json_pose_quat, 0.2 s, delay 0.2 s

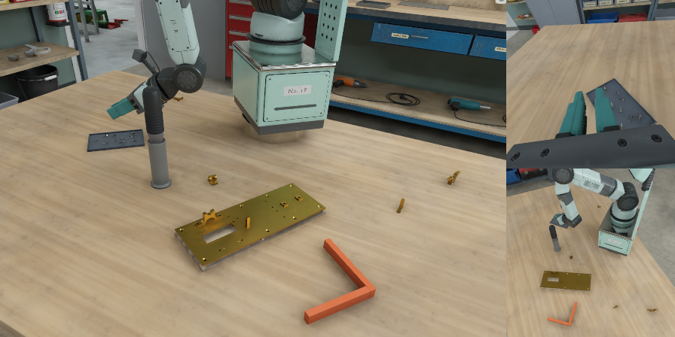R 442 27 116, 80 -35 -49, -40 -92 0, 18. Camera 400 960 506, -28 -80 -53, -95 31 4
{"arm": {"position": [0.442, 0.027, 0.116], "rotation": [0.104, 0.846, -0.177, 0.492], "gripper": 0.018}}

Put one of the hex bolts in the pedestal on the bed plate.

{"arm": {"position": [0.494, -0.029, 0.082], "rotation": [0.080, 0.839, -0.128, 0.523]}}
